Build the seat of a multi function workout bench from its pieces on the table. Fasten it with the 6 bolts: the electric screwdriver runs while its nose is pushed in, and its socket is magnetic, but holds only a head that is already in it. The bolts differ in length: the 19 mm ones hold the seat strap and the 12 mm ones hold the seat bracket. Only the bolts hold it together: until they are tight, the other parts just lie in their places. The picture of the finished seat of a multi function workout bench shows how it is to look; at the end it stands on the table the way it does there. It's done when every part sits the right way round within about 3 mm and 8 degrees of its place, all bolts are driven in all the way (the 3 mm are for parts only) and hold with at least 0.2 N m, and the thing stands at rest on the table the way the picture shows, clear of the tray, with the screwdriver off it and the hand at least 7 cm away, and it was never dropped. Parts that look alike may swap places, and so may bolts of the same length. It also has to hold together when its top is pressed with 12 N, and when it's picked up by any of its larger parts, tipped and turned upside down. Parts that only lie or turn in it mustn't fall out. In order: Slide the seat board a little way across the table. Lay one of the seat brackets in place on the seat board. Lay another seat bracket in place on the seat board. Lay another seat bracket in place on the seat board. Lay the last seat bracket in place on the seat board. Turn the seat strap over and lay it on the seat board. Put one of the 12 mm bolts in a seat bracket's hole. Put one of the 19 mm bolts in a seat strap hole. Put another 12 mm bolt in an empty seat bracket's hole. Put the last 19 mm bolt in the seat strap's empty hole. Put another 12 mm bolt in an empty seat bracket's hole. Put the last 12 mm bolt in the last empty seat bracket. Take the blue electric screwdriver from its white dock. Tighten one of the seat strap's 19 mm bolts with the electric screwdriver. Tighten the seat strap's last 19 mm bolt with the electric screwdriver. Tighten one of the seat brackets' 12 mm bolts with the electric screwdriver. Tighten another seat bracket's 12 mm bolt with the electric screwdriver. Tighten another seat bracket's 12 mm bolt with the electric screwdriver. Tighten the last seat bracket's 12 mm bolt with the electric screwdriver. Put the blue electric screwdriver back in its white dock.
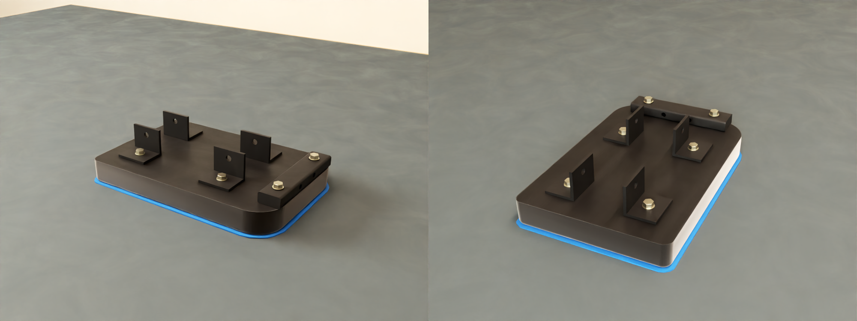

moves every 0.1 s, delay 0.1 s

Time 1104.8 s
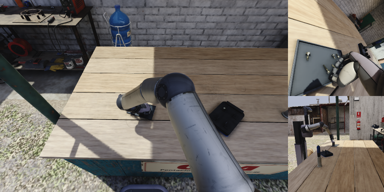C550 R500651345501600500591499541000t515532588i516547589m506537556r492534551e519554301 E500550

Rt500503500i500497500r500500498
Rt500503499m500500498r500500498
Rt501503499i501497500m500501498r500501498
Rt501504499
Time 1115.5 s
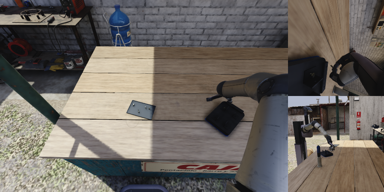C550 R622635358556579477537500593000t515534590i516545591m506538555r492535549e574548293 E500550

R506499499
R504499499
hold
R500498500
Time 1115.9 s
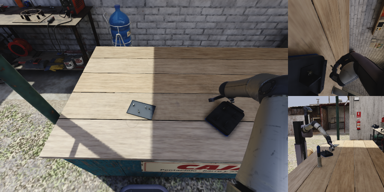C550 R624635358557579478536500593000t515534590i516545591m506538555r492535549e575548292 E500550

hold
hold
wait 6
Rt499502499
hold
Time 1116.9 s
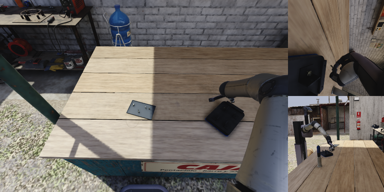C550 R624635358557579478536500593000t515534590i516545591m506538555r492535549e575549292 E500550

hold
hold
hold
hold
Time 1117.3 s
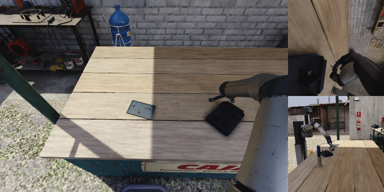C550 R624635358557579478536500593000t514534590i516545591m506538555r492535549e575549292 E500550

hold
hold
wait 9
Rt501502500
hold
